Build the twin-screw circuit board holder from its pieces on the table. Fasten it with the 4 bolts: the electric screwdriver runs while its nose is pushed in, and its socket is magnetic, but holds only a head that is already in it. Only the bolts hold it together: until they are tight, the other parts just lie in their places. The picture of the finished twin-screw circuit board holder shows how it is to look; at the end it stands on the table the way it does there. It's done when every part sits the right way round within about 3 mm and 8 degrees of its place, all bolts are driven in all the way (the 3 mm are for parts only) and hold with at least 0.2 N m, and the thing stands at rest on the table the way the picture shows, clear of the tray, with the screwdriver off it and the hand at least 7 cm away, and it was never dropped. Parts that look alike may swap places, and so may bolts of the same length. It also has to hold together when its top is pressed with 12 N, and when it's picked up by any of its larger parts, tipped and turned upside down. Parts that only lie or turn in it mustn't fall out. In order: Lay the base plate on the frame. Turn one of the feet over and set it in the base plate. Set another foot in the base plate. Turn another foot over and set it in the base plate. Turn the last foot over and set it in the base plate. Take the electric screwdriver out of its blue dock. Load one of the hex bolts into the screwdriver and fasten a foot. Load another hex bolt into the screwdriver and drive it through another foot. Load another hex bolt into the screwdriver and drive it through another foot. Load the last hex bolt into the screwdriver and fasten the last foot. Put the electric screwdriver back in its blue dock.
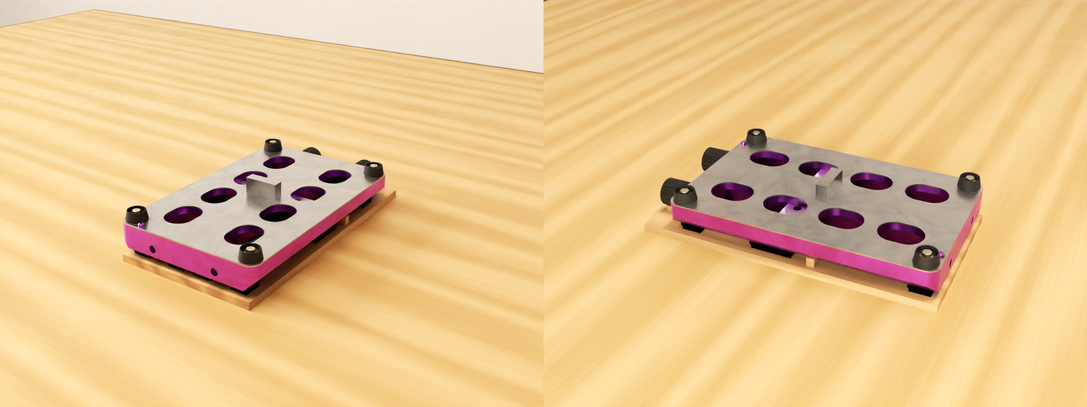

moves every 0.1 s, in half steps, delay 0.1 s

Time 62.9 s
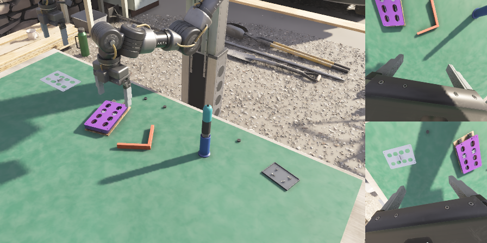C539 R365652581500600500582500443110e353571637 L441655479500600500582500443110e498622528

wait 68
R498502501500500500460
R497506505500500500460
R493516514500500500460e498496513
R485530526500500500460e497490521
R476546539500500500460e498490531
R470560550500500500460
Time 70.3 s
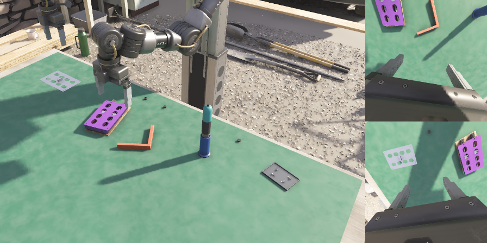C539 R363657584500600501582500443069e352570641 L441655479500600500582500443110e498622527

R469574559500502500462
R466582561
R465582560
R465582557
R468582557
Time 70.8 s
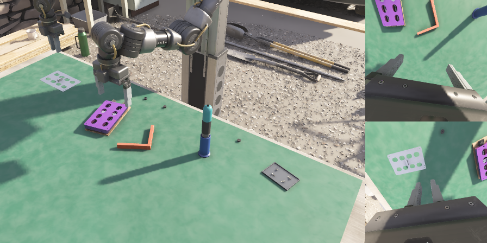C539 R356673597501600501582500442024e353575649 L441655480500600500582500443110e498621528

R469582553
R469584553
R469586553498502501500
R472584551
R476576542
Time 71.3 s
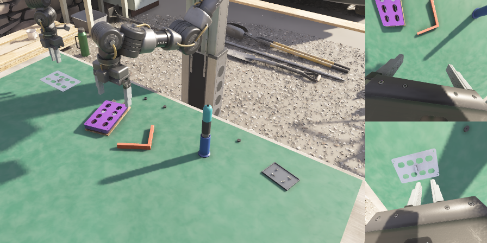C539 R348694610501600501581500442024e356584655 L441655479500600500582500443110e498621528

R481562533
R487544522
R492526515
R497512508
hold
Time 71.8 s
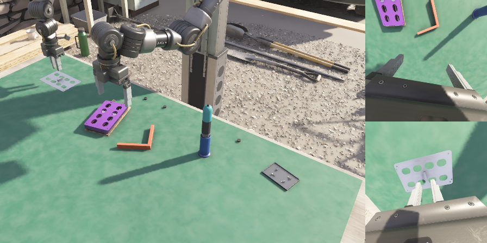C539 R343708618500600500581500441024e358591654 L441655479500600500582500443110e498621528

hold
hold
hold
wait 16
R500508500
R502518499
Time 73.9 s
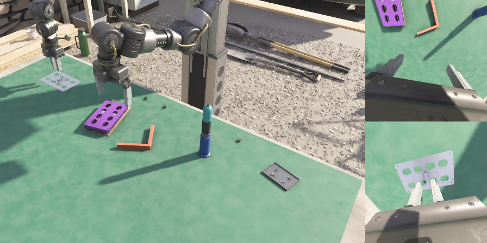C539 R343709618500600500581500441024e359592654 L441655480500600500582500443110e498621528

R502534499e503520479
R499544498
R499550498
R500550500
R501542502
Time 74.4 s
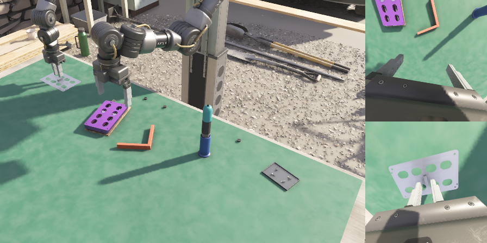C539 R343718618500600500581500442024e360597650 L441655479500600500582500443110e498622527

R498532501
R500518500
R500510500
hold
hold
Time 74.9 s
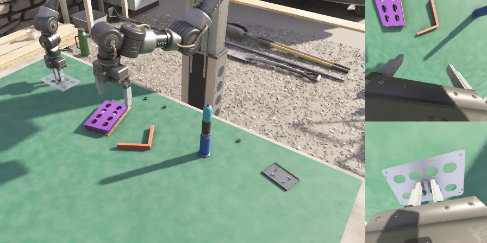C539 R343724618500600500581500441024e363603646 L441655479500600500582500443110e498622527

hold
hold
R500500500
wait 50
R500500500500500500476
hold
hold
hold
hold
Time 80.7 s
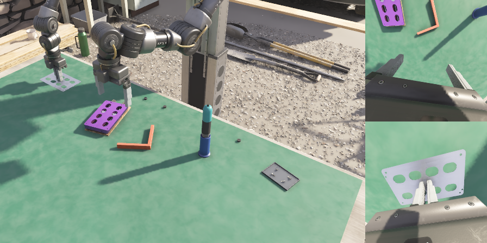C539 R343724618500600500581500442008e363603646 L441655479500600500582500443110e498622527

hold
L501500502500500500460
R501496502 L502504506500500500460
R501492502 L503510513500498500460
R500478500 L509524529500496500460
R502462499500498500500 L514538546500494500460
R511446491500494500500 L518554564500492500460
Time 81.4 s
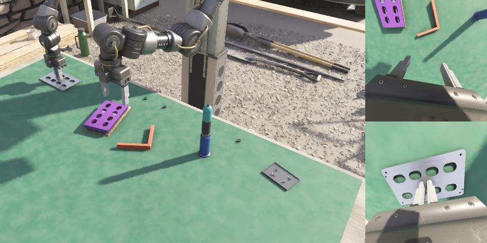C539 R343722618500600500581500442007e362602647 L442658483500600500583500444069e499624529

R522438483500488500500 L519562574500490500462
R538436461500476500500 L527570577500490500500
R553442445500464500500e485464486 L535568573500488500500
R566452432502454499500 L548562561500488500500
R573458426502450499500 L563556551501490502500
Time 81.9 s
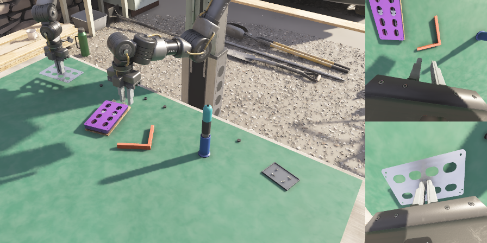C539 R353707608500600500592500462007e358591649 L450675502500600500588499453024e512639545

R579462423502446499500 L581552538501490502500e579548542
R582462423500448500500 L593546530500488500500
R582466421500446500500 L599544528502488499500
R582472421500448500500e507498422 L600544527502490499500
R582478418500446500500 L600544524500490500500
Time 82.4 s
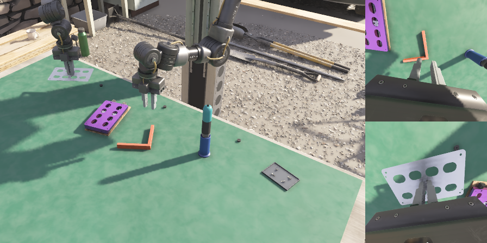C539 R372699589500600500600500506007e358590634 L472686510500600500592500461024e532649556

R581478419500446500500 L599544522500490500500
R584480416502446499500 L601542521500488500500
R583480419502448499500e529500400 L604538518502488499500
R585482418500448500500 L604534513499488498500
R582484418500448500500 L604530507499490498500
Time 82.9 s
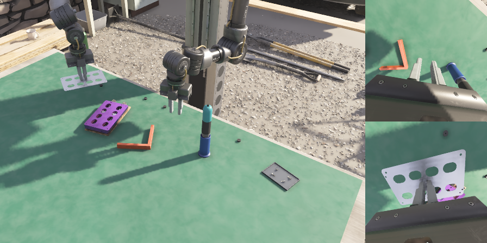C539 R390694571500600501589500545007e362591616 L494695515500600501595501469024e548653567

R581488416499448498500 L606526503500490500500
R582492418500448500500e558496402 L609524500500488500500
R583496419500448500500 L609522500500488500500
R581500419498448501500 L608522499499490498500
R576504423499450498500 L609524497500490497500
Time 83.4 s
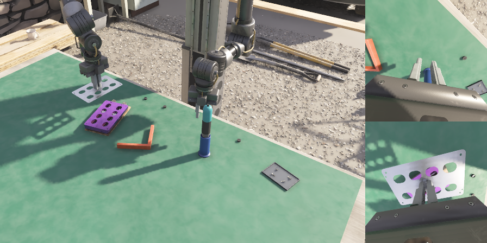C539 R410693551500600501561500580007e375590592 L520701515499600500597501478024e559652581

R567506431500456500500 L607524492499488498500
R552506447500466500500 L606526487500488500500
R536504466498478501500 L602528480500488500500
R520502483499488498500 L591526474499490498500
R508500493 L577524470500492497500
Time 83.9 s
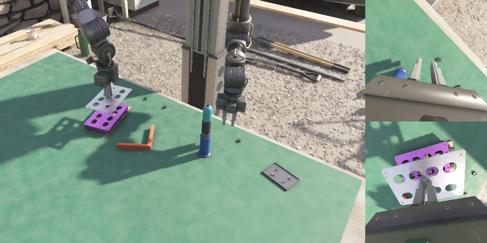C539 R424694537500600500534500594007e391592576 L548709511499600500599501488024e554651589

L559518473500494497500
L540512479
L521506490499498498500
hold
L500500500500498500500
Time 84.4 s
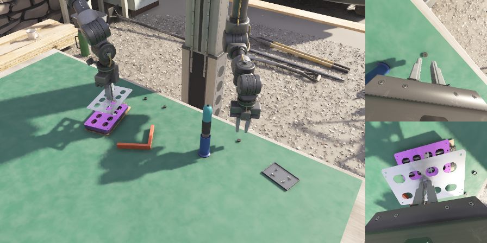C539 R424694537500600500533500594007e391592576 L557712507500600500600500491024e553651585

hold
hold
hold
hold
hold
hold
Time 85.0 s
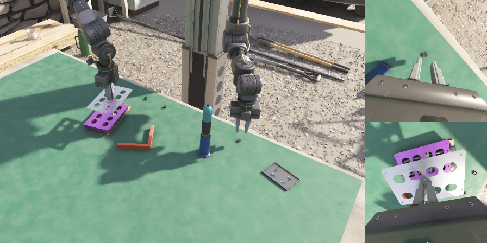C539 R424694537500600500533500594007e391592576 L557711507500600501600500492024e553651585

R500498500
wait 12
R498504501
R494512502
R487526503e504510502
R481540506
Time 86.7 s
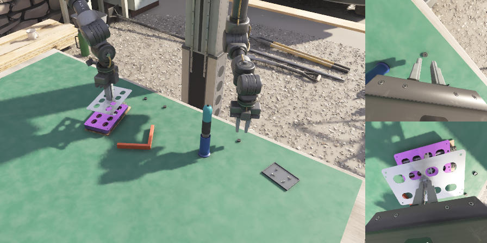C539 R423696537500600500533500594007e391592576 L557711507500600501600500492024e553651585

R478554508
R477562510498500501500
R479560510
R484556506
R491546502
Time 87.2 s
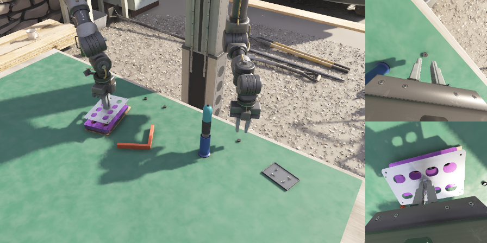C539 R418711539500600500533500594007e394601579 L557711507500600501600500492024e553651585

R496538501
R500524500
R501516502
R500506500
R500506500
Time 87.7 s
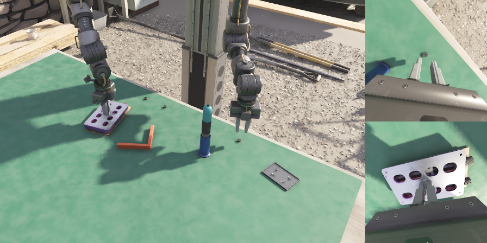C539 R417716539500600500533500594007e397605580 L557711507500600501600500492024e553651585

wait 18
R499504498
R500504497
hold
R502504499
R503504500
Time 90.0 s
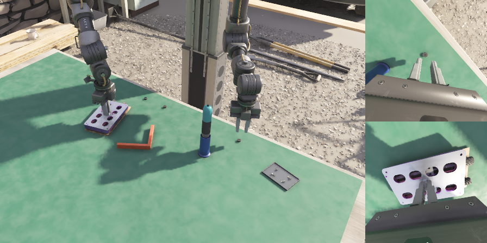C539 R417717539500600500533500594007e397605579 L557711507500600501600500491024e553651584

hold
R501504502
hold
R500504503
R498504501
R497504500
hold
R499504498
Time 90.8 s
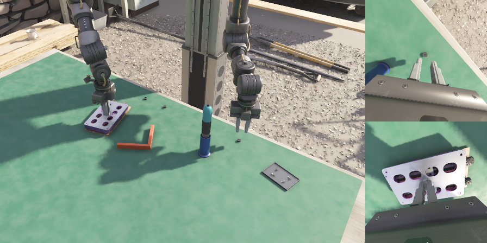C539 R417717539500600500533500594007e397605580 L557711507500600501600500492024e553651585

hold
R500504500
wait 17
R499504498
R497504497
R499504496
R502504496
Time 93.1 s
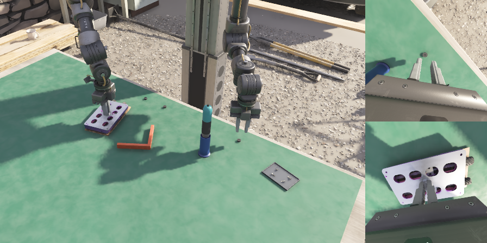C539 R417717539500600500533500594007e397605579 L557711507500600501600500492024e553651584

R503504497
R504504499
R504504502
R503504503
R501504504
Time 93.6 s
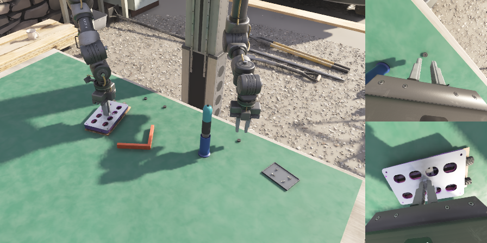C539 R417717539500600500533500594007e397605580 L557711507500600501600500491024e553651585

R498504504
R497504503
R496504501
R496504498
R497504497
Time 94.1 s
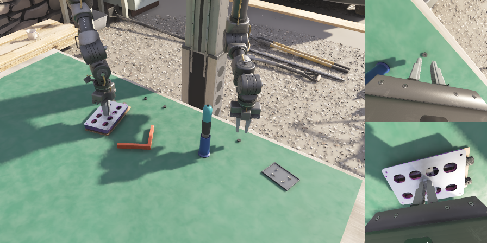C539 R417717539500600500533500594007e397605580 L557711507500600501600500492024e553651585

hold
R500504500
hold
hold
hold
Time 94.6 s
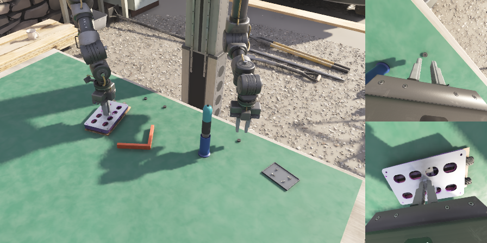C539 R417717539500600500533500594007e397605580 L557711507500600501600500491024e553651585

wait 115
R500502500
hold
R500502500500498500500
hold
R498502501
hold
hold
R498502501500496500500
hold
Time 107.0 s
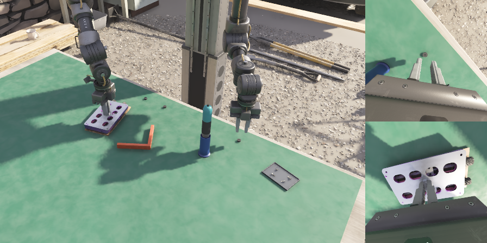C539 R417717539500600500532500595007e397605580 L557711507500600501600500492024e553651585

hold
hold
hold
R500502500500500500500
hold
hold
R500500500500500500500
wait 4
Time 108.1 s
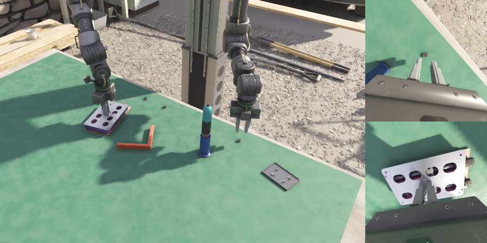C539 R417717540500600500532500595007e397605580 L557711507500600501600500492024e553651584

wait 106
R500502500500500500517
hold
hold
hold
hold
hold
hold
R500496500
R500490500e495488494
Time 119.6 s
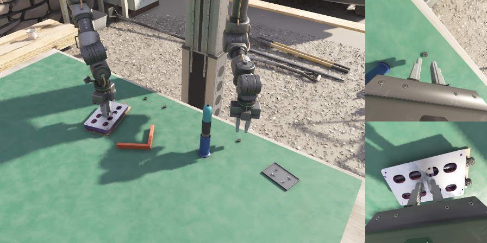C539 R417717540500600500532500595024e397606580 L557711507500600501600500492024e553651584

R500480500
R500474500
R500470500
R500472500
R500478500
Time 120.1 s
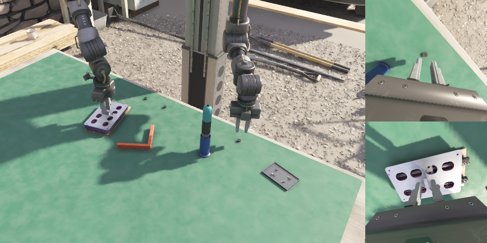C539 R417713540500600500532500595024e394602579 L557711507500600501600500492024e553651585

R500486500
R500492500
hold
hold
hold
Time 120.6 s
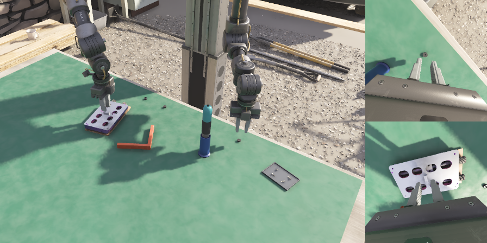C539 R417709539500600500532500595024e393600579 L557711507500600501600500492024e553651585

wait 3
L502500499499508498500
L502502493499520498500
L502504487497538497500
L501506480498556494500
L499510477496574493500
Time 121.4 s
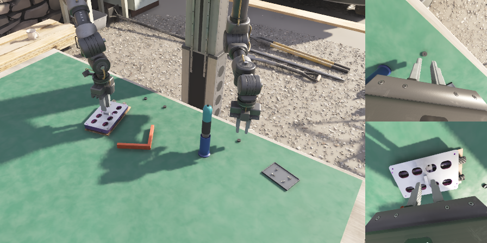C539 R417709539500600500532500595024e393600579 L557712505502600499597498474024e555651583

L497512476496590493500
L494512478498602491500
L493514482499610493500e531502475
L491516489502616493500
L492516497505620496500
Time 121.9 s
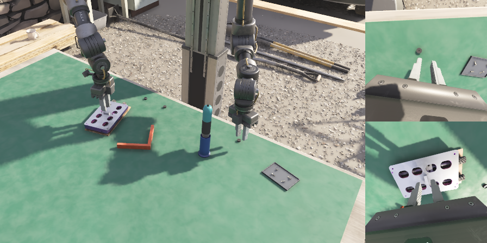C539 R417709539500600500532500595024e393600579 L556715501506600495555492417024e561652580

R500500500 L491516508506620498500e530500474
L493516517507614499500
L498514523507604499500
L501512526508594501500
L504510529510580502500
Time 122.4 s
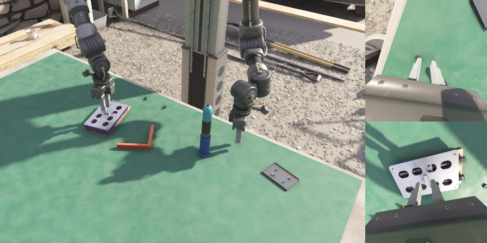C539 R417709539500600500532500595024e393600579 L555719503503600494461496408024e570651573

L504508526510564502500
L504504520507544502500
L503502513504526502500
L502502506503512500500
hold
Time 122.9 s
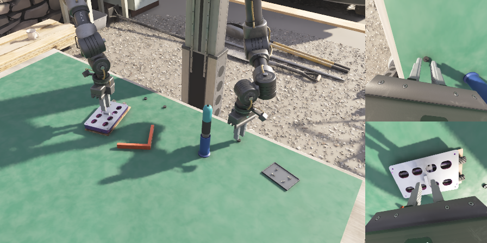C539 R417709539500600500532500595024e393600579 L556720508500600499422500437024e573650571

hold
hold
hold
hold
Le529494485
Le559484470
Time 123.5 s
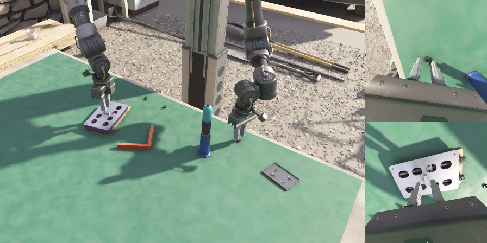C539 R417709539500600500532500595024e393600579 L556720508501600500421501439024e573650570

L502500499e576476460
Le574472457
Le573468452
Le570464449
Le566460445
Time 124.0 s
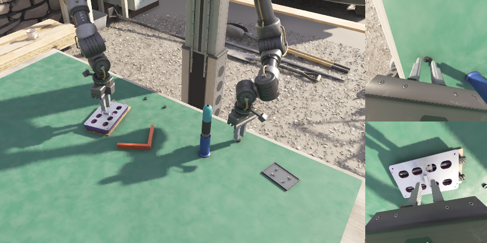C539 R417709539500600500532500595024e393600579 L556720508501600500421501438024e592643558

Le561458442
L500498500e555456439
Le548454434
Le540452433
Le533452434
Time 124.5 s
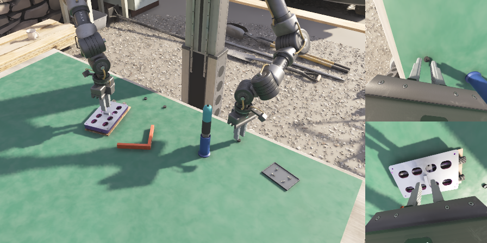C539 R417709539500600500532500595024e393600579 L556720508501600500421501438024e603635546

Le526452432
Le519454433
Le513454436
Le506454437
Le501456438
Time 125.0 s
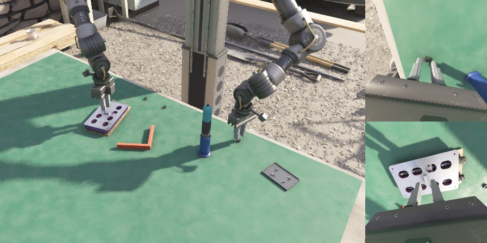C539 R417709539500600500532500595024e393600579 L556720508501600500421501438024e608621527

Le497460442
Le492462446
Le489462448
Le486466451
Le483468454
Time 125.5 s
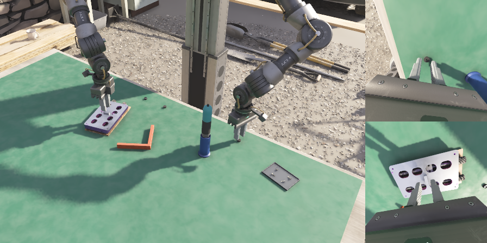C539 R417709539500600500532500595024e393600579 L556720508501600500421501438024e607614516

Le480470456
Le486478469
L501500502
hold
hold
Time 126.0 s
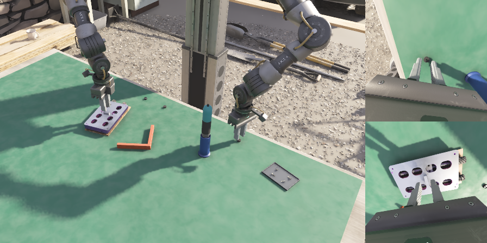C539 R417709539500600500532500595024e392600579 L556720508501600500421501438024e603608508

hold
hold
hold
hold
hold
L500500500
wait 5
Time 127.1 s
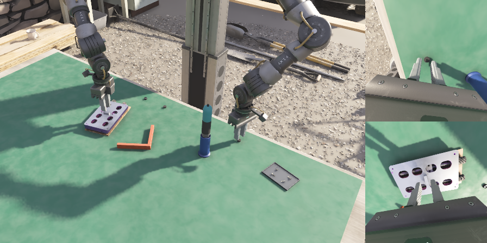C539 R417709539500600500532500595024e392600579 L556720508501600500421501438024e603608508

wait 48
L500502500
L499506498
L499512498
L499518498498500501500
L500520500
L500518500
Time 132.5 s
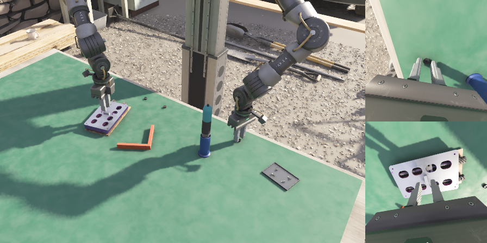C539 R417709539500600500532500595024e392600579 L556723508500600500421500438024e602610508

L500514500
L500508500
L500504500
hold
hold
hold
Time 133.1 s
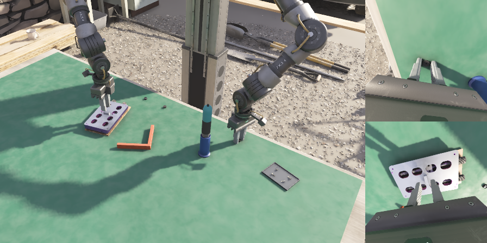C539 R417709540500600500532500595024e392600579 L556725508500600500421500438024e602611509

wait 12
L500500500
L500496500
L500492500
hold
hold
hold
hold
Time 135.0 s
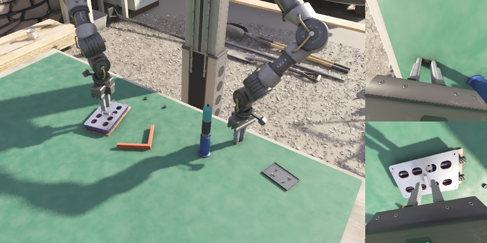C539 R417709539500600500532500595024e392600579 L556724508500600499421500438024e602611509

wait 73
L500500500500500500488
hold
hold
hold
R500500500500500500496
R498498501499496498500 L501496502
R498498504496490495500 L501492502
